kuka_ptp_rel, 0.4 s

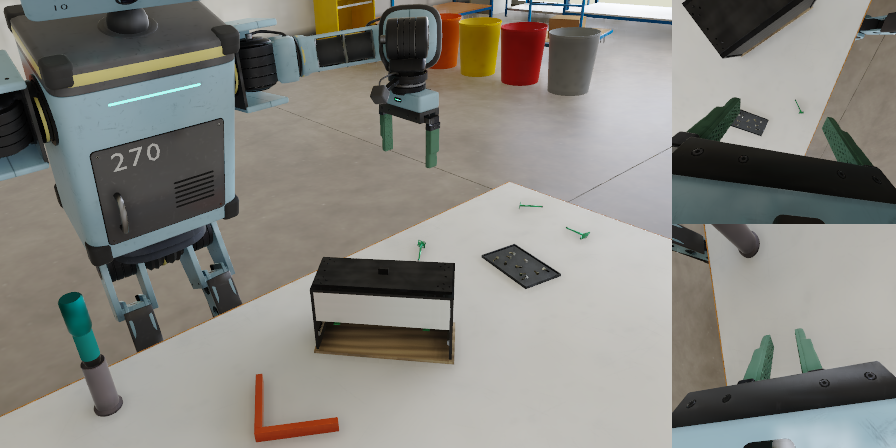R joints 91 72 -94 88 -71 77 -88, 401 -436 103, -21 34 -92, 97 16 -17, 30. L joints 113 73 -82 118 -83 100 -45, 399 367 312, 0 0 -100, -100 0 0, 110. Torso joints 468. Base. Camera 1148 -317 716, -73 49 -48, 59 80 -7

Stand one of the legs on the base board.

R: PTP_REL {A1 -6.10, A2 1.03, A3 1.73, A4 -16.98, A5 6.10, A6 4.83, A7 -32.05}
